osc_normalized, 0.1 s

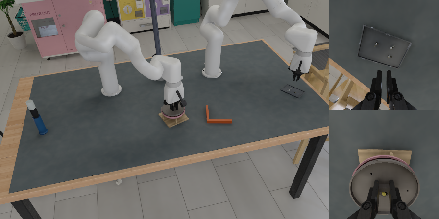R 418 -11 92, -3 -1 -100, 30 -95 -1, 17. L 358 736 88, 0 -1 -100, -64 -77 0, 8. Camera 1552 -257 1082, -74 13 -66, 22 97 -6

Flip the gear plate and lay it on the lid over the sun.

[0.000, 0.000, 0.000, -0.008, 0.003, -0.021, 1.00, 0.000, 0.000, 0.000, 0.000, 0.000, 0.000, 0.80]
